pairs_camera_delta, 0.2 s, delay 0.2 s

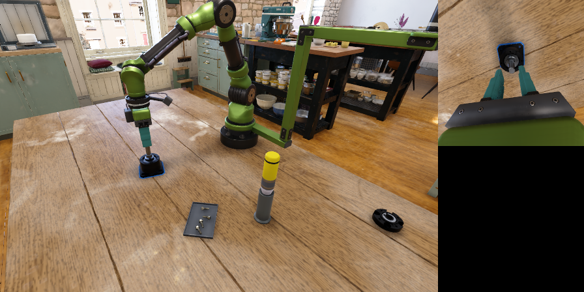R -246 -20 734, -1 85 52, 40 48 -78, 34. Camera 494, 1 -85 -52

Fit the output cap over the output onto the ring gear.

position x=+0 y=-3 z=-4 rotation rx=+0.0 ry=+0.0 rz=+0.0
